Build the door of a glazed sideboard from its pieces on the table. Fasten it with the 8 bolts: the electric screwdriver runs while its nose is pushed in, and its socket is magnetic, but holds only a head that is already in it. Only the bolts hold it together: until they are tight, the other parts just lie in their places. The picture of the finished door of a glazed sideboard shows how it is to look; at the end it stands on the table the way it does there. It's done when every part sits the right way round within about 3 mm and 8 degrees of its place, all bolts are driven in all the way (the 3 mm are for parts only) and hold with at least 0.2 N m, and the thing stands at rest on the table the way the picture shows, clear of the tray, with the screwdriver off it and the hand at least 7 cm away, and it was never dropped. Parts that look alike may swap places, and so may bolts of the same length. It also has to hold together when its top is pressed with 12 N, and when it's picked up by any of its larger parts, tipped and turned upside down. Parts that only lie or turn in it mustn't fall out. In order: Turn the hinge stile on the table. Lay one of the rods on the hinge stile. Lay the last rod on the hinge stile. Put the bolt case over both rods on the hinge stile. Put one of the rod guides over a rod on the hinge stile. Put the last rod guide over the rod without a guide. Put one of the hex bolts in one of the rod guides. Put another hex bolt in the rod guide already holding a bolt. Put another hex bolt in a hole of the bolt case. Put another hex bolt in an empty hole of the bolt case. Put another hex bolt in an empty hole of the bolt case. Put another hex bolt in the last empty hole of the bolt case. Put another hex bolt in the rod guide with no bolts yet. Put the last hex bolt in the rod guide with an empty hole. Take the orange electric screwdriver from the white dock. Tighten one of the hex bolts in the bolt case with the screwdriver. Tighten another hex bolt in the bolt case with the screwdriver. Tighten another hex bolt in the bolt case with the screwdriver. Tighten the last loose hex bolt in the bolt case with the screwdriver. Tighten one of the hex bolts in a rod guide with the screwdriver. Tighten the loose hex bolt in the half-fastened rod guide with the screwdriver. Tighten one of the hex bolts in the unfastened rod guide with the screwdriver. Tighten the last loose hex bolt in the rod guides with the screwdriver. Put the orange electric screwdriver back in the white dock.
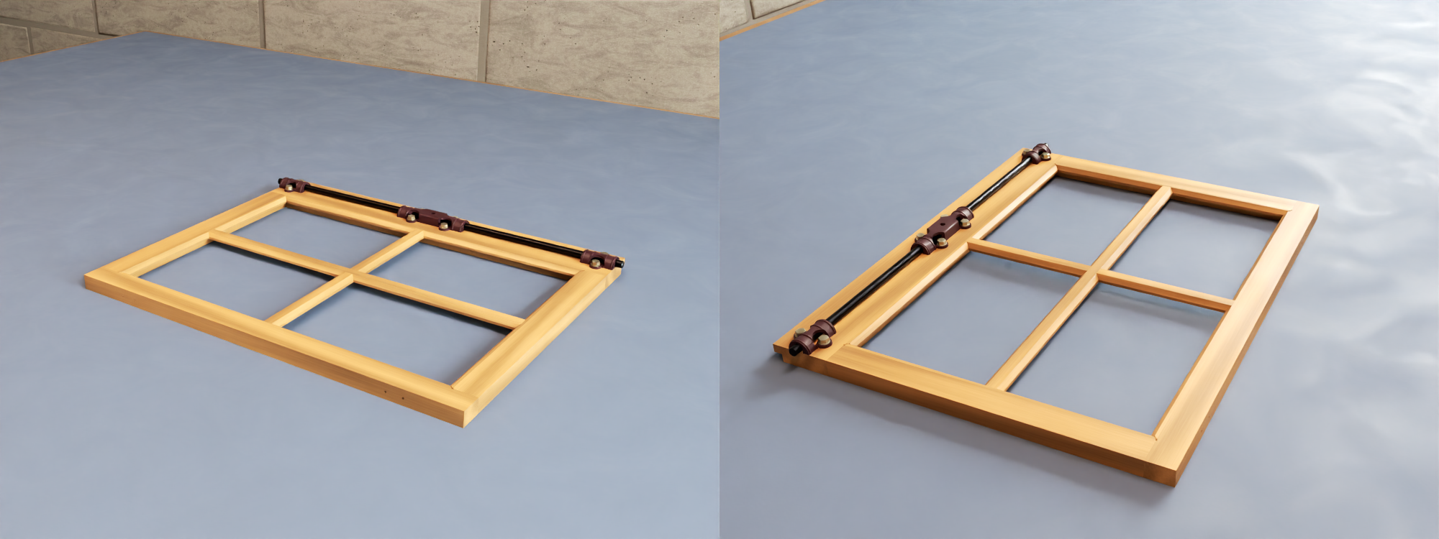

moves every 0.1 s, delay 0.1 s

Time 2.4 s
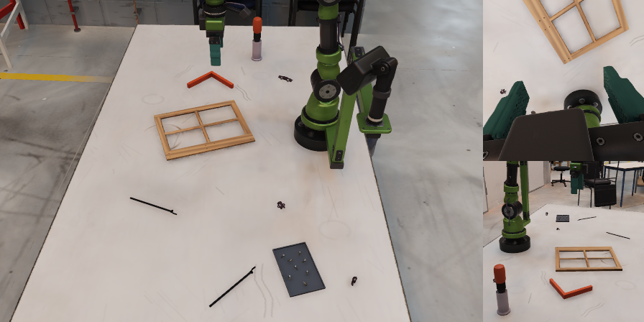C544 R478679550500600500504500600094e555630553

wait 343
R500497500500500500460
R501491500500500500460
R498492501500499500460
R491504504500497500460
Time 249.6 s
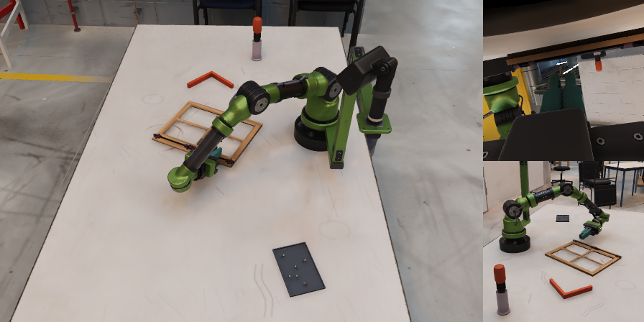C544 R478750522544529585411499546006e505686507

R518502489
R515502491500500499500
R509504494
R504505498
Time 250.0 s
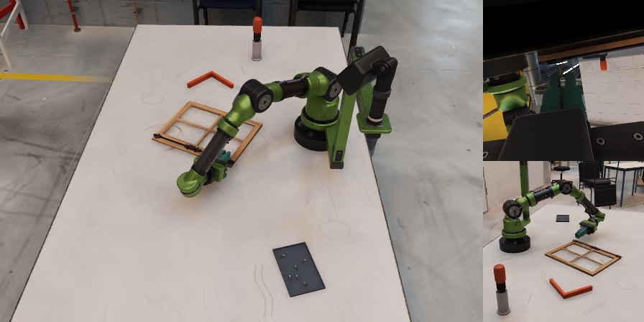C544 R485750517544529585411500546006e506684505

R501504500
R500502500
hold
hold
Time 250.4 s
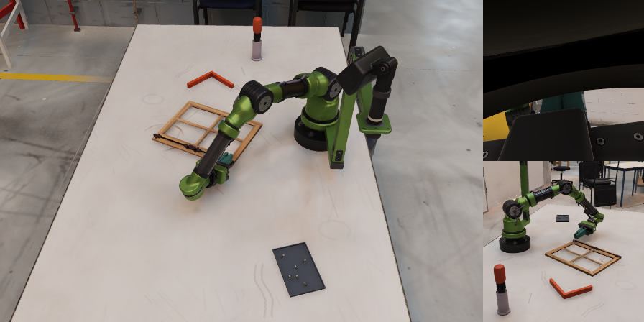C544 R485752517544528585411500546006e506685505

Re510500489
R500501500
R500503500
R500505500
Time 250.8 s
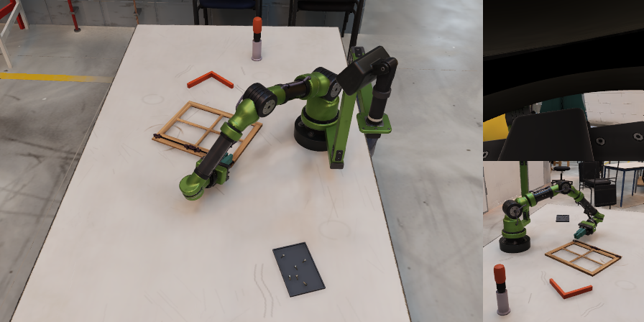C544 R485752517544528585411500546006e508686502

R500504500
hold
hold
hold
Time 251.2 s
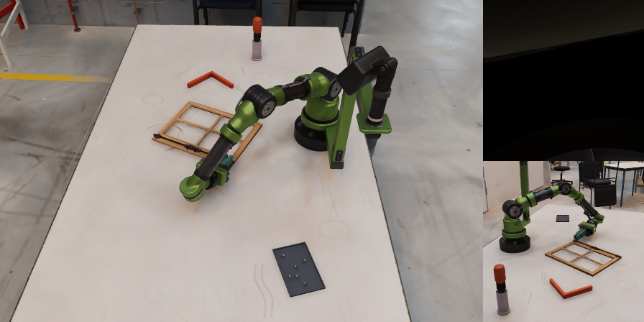C544 R485753517544529585411500546006e508686502

R500500500500500500514
R500500500500500500505
hold
hold
hold
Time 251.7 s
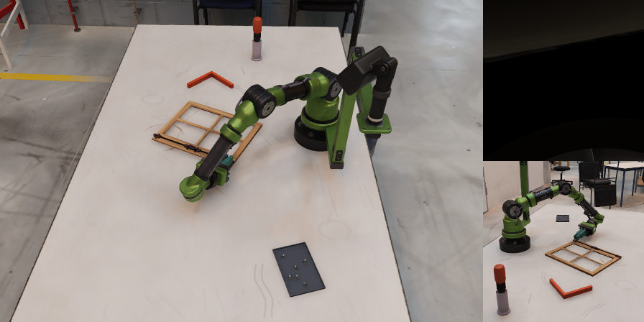C544 R485753517544529585411500546020e508686502

hold
hold
R500496500
R500490500
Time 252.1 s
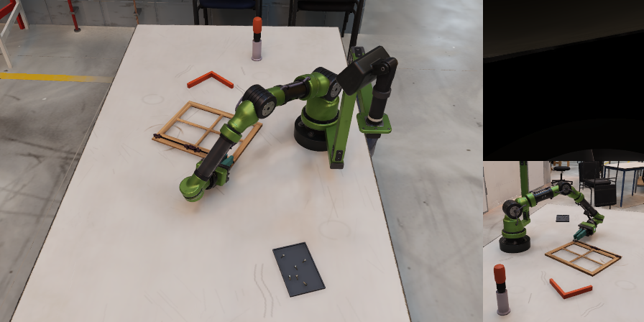C544 R485753517544528585411500546011e508686502

R505488498
R512490494
R519494491
R523496489
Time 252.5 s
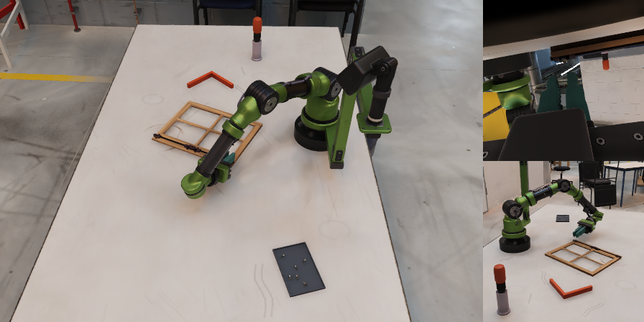C544 R489749515544529585411500546011e511681502

R521498490
R516498493
R509499496
hold
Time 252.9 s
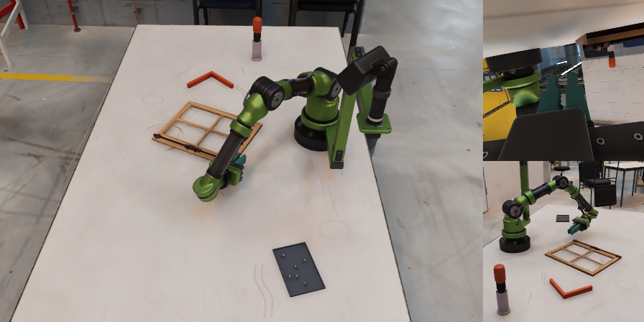C544 R497748512544529585411500546011e514678501

R501500500
hold
hold
Re510501490
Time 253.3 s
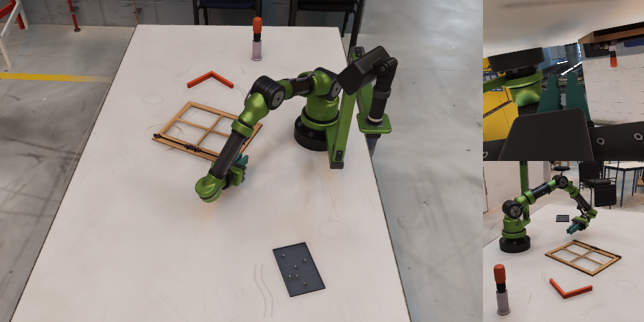C544 R497748512544529585411500546011e514678501

hold
hold
hold
hold
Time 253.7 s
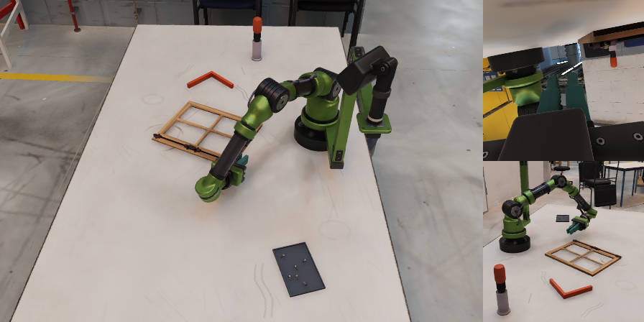C544 R497748512544529585411500546011e516678498

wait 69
R500498499499500500511
R501493497499499501500
R504488489497497502500
R508488475494495503500
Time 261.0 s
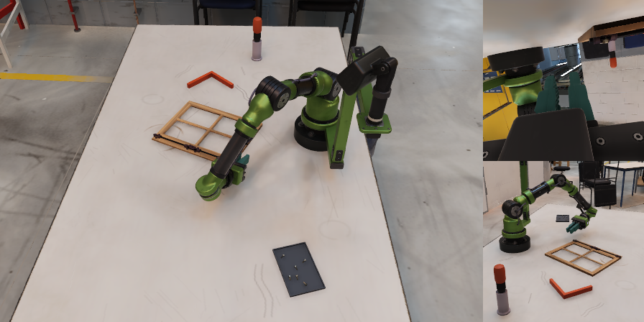C544 R498745510542531585410500544022e518675498

R511490464490493504500e510486501
R514493458487490505500e505485506
R516494455484488506500
R517495452482487506500e508485504
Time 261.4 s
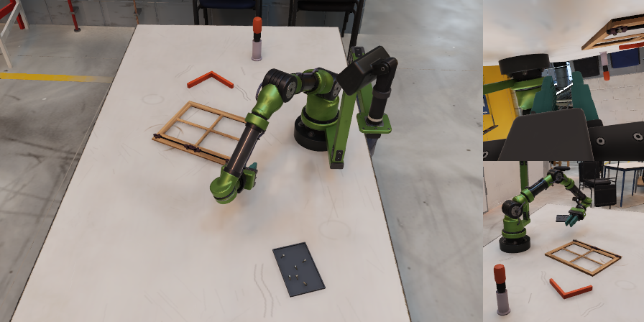C544 R504742492527550583405500531022e522669499

R518496450480486505500
R517497448478484504500e505490504
R518498446476483503500
R518500446475483501500
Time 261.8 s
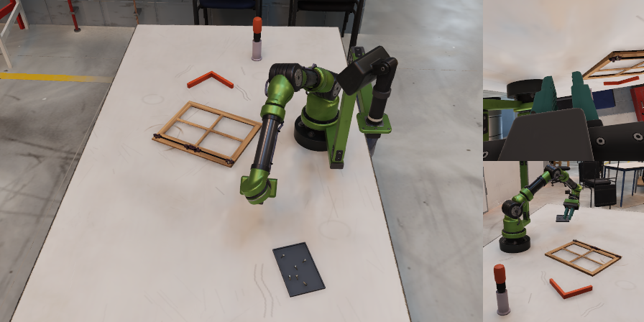C544 R511740469505575566400500508022e525665500

R519501446474483499500
R519503447474483498500
R519506446475483497500e499499502
R519508444476483495500
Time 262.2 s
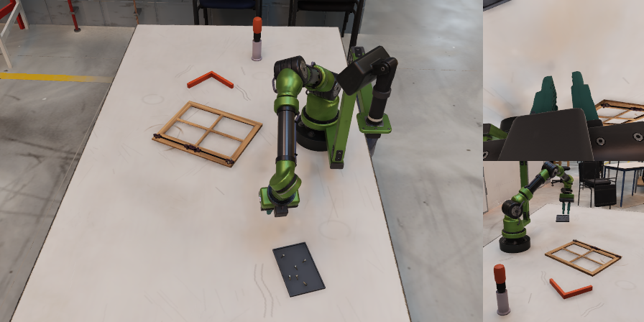C544 R520741446494594533402500482022e528662500

R518511445478484494500
R517515449480485494500
R514519457483488494500
R509522471487491495500
